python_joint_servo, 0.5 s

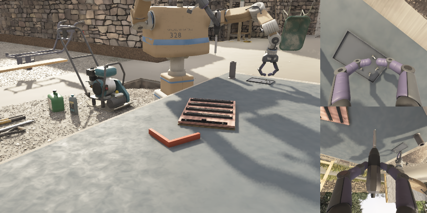R joints 128 12 -97 59 -68 35 1, 530 -47 1120, 27 53 -80, -89 46 0, 22, tips 0 -19 146, 0 20 145. L joints 108 29 -135 67 -73 29 11, 432 403 793, -19 8 -98, 39 92 0, 9, tips 0 13 130, 0 -13 131. Torso joints 405. Base. Camera 1783 -871 1196, -87 37 -33, 39 92 0
right.servo_j([2.237, 0.201, -1.686, 1.028, -1.184, 0.615, 0.015])
right.gripper.move(0.022)
right.move_thumb(0.000, -0.019, 0.146)
right.move_index(0.000, 0.020, 0.145)
left.servo_j([1.880, 0.512, -2.348, 1.169, -1.269, 0.499, 0.186])
left.gripper.move(0.009)
left.move_thumb(0.000, 0.013, 0.130)
left.move_index(0.000, -0.013, 0.131)
torso.move(0.405)
base.move(0.000, 0.000, 0.000)

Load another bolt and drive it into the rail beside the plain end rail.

right.servo_j([2.238, 0.201, -1.687, 1.027, -1.184, 0.617, 0.015])
right.gripper.move(0.007)
right.move_thumb(0.000, 0.013, 0.129)
right.move_index(0.000, -0.025, 0.116)
left.servo_j([1.810, 0.500, -2.342, 1.112, -1.234, 0.492, 0.211])
left.move_thumb(0.000, 0.014, 0.130)
